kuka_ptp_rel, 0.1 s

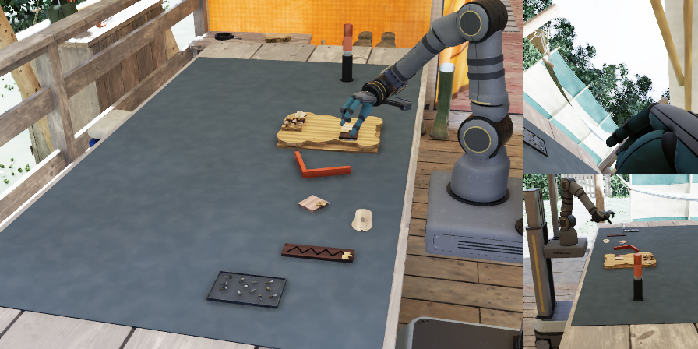R joints 22 2 -13 134 80 89 -137, 378 28 193, 33 63 -71, 33 62 71, 32, tips 12 11 106, 12 70 107, 4 40 84. Torso joints 428. Base. Camera 179 1505 831, 25 -85 -46, -97 -26 -4

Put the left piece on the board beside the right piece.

GRIP(80.6)
SET_index({index_x 0.1, index_y 1.4, index_z -0.6})
SET_middle({middle_x 2.0, middle_y 5.3, middle_z 0.1})
